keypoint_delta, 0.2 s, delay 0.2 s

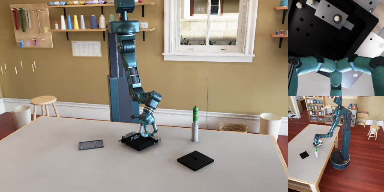R 3 733 1487, 2 100 2, 73 -2 68, 1, tips 0 -9 136, 7 4 136, -8 4 136. Base. Camera 1548, -1 30 95, 100 3 0

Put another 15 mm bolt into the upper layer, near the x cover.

R500504500503500503497500497t500500500i498499499m501499499 B500500500
